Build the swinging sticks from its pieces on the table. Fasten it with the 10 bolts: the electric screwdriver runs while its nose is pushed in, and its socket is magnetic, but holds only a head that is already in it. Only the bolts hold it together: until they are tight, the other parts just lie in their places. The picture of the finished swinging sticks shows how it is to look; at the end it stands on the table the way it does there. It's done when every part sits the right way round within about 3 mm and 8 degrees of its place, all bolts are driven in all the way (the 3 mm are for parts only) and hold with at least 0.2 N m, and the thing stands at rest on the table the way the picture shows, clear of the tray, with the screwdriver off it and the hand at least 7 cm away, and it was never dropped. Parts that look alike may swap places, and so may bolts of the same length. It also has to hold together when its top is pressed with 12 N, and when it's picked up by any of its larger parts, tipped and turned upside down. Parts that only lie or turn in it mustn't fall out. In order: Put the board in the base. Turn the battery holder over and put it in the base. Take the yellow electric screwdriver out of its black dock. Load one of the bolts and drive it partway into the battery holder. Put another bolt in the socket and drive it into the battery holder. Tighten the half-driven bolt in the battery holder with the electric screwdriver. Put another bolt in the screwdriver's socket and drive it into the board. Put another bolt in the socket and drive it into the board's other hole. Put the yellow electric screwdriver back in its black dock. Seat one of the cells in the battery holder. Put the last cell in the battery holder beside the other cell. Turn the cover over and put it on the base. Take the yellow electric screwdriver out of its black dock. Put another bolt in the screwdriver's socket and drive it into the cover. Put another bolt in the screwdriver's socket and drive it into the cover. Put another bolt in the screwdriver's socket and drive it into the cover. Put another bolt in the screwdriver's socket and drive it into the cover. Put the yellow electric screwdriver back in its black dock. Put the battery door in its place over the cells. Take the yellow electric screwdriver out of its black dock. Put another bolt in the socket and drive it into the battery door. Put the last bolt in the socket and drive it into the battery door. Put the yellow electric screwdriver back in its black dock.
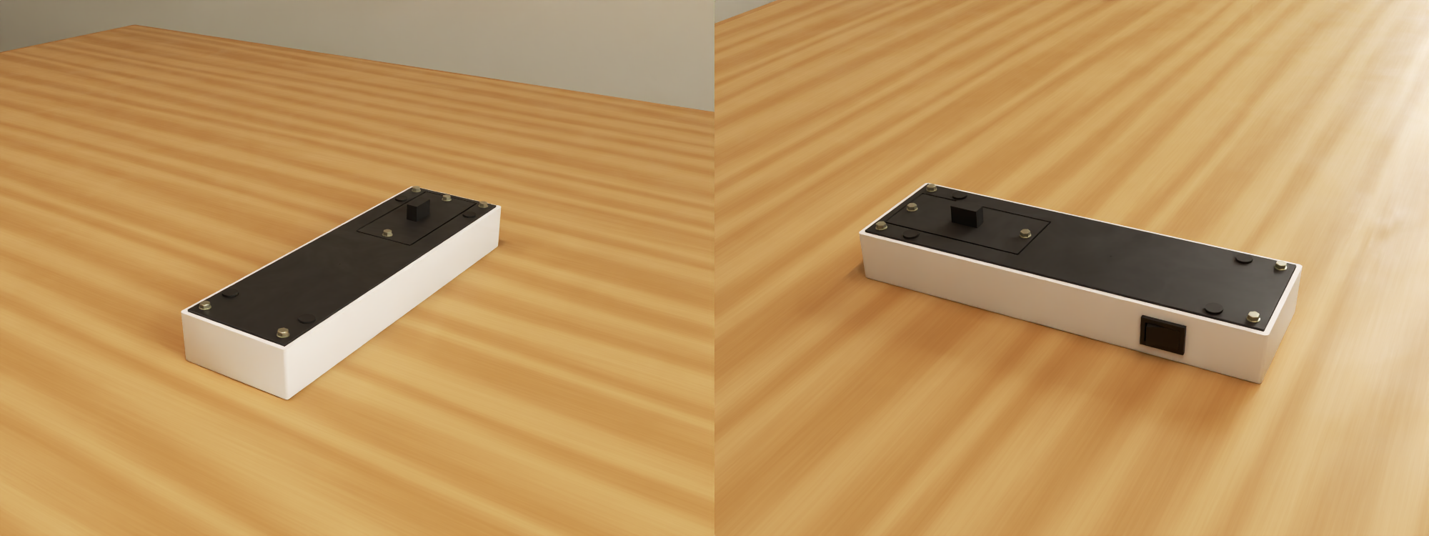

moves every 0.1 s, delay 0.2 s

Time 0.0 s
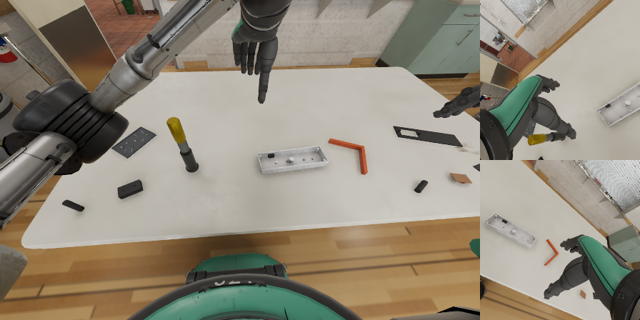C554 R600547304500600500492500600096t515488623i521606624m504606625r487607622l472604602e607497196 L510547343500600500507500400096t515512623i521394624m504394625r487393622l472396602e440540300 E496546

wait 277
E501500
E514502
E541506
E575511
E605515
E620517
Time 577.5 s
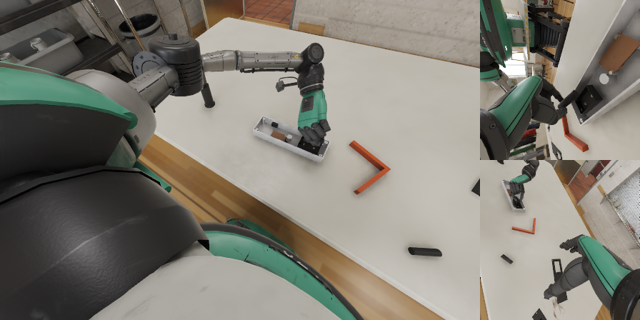C560 R632543249499600500490500599096t515488623i521602625m504606625r487606621l472605602e606552174 L550603328557575467551499586004t515466624i516440625m506455563r490457556l478458551e462545337 E535554

hold
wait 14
Lt501490497
Li501512496
hold
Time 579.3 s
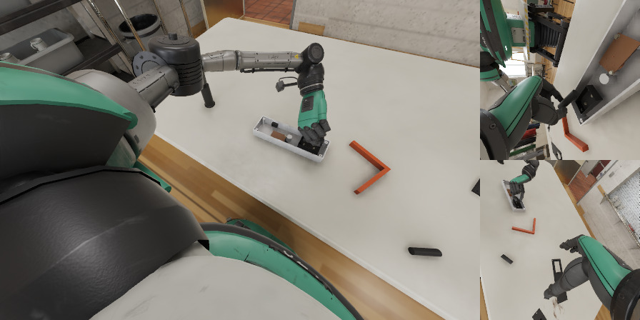C560 R632543249499600500490500599096t515488623i521602625m504606625r487606621l472604602e606552174 L550603328557575467551499586004t515466623i516440625m506455563r490457556l478458551e462545337 E535554

Li502512496
hold
Lt501489497
hold
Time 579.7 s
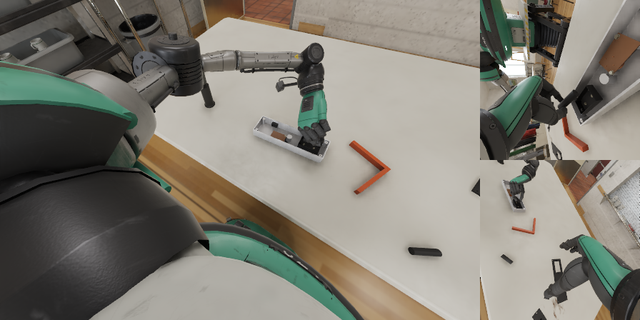C560 R632543249499600500490500599096t515488623i521602625m504606625r487606621l472605602e606552174 L550603328557575467551499586004t515466624i516440625m506455563r490457556l478458551e462545337 E535554

hold
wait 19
Lt502489497
hold
hold
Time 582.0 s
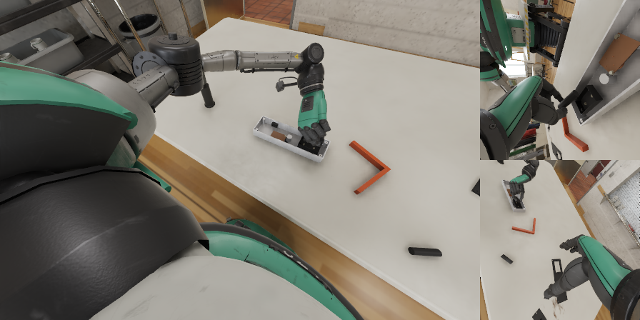C560 R632543249499600500490500599096t515488623i521602625m504606625r487606621l472604602e606552174 L550603328557575467551499586004t515466624i516440625m506455563r490457556l478458551e462545337 E535554

hold
hold
hold
hold
hold
hold
hold
hold
hold
hold
hold
hold
hold
hold
Lt501489497
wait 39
Li502512495
hold
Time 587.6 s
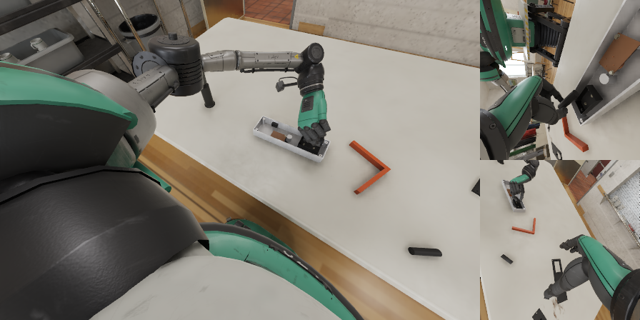C560 R632543249499600500490500599096t515488623i521602625m504606625r487606621l472604602e606552174 L550603328557575467551499586004t515467624i516440625m506455563r490457556l478458551e462545337 E535554

hold
Li501511496
Lt501488496
hold
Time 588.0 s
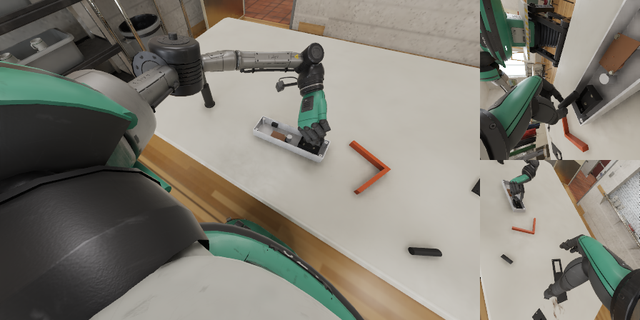C560 R632543249499600500490500599096t515488623i521602625m504606625r487606621l472605602e606552174 L550603328557575467551499586004t515467624i516441624m506455563r490457556l478458551e462545337 E535554

hold
hold
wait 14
Li502510497
hold
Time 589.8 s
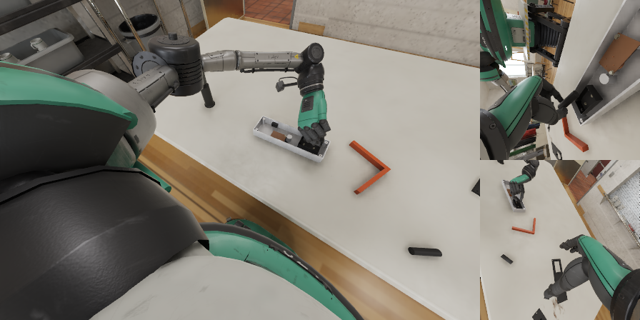C560 R632543249499600500490500599096t515488623i521602625m504606625r487606621l472605602e606552174 L550603328557575467551499586004t515467624i516441624m506455563r490457556l478458551e462545337 E535554

hold
Li501511496
hold
hold
